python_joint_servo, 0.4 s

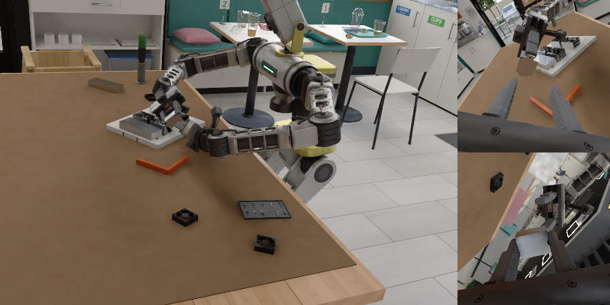R joints 68 27 -78 89 -40 26 -26, 490 103 202, 11 99 -13, -70 17 70, 40. L joints 87 67 -102 90 -7 57 -138, 476 192 198, 13 -97 -22, -78 3 -62, 48. Torso joints 332. Base. Camera 938 1499 818, -38 -81 -44, -92 38 11
right.servo_j([1.190, 0.475, -1.353, 1.554, -0.698, 0.455, -0.449])
right.gripper.move(0.040)
left.servo_j([1.523, 1.163, -1.777, 1.577, -0.123, 0.993, -2.415])
left.gripper.move(0.048)
torso.move(0.332)
base.move(0.000, 0.000, 0.000)

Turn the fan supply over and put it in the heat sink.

right.servo_j([1.335, 0.605, -1.517, 1.646, -0.765, 0.481, -0.293])
right.gripper.move(0.030)
left.servo_j([1.698, 1.317, -1.906, 1.576, -0.495, 1.133, -1.874])
left.gripper.move(0.063)
torso.move(0.339)
